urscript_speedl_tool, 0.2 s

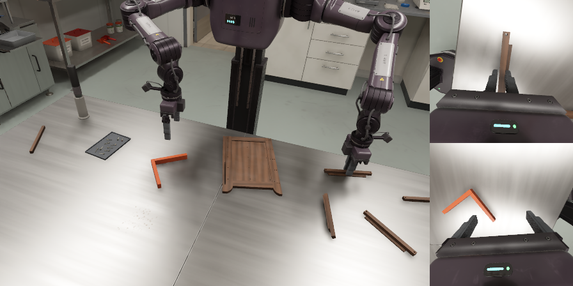R -128 619 908, -1 100 1, 16 0 99, 110. L 511 713 810, 0 100 0, -4 0 -100, 17. Base. Camera 1490, 3 60 80, 100 -4 0

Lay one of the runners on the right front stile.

speedl(in_tool([0.000, 0.000, 0.000, 0.00, 0.00, 0.00]), a=5) # right
rq_move(0) # right
speedl(in_tool([0.000, 0.000, 0.000, 0.00, 0.00, 0.00]), a=5) # left
rq_move(255) # left
set_base([0.000, 0.000, 0.00])
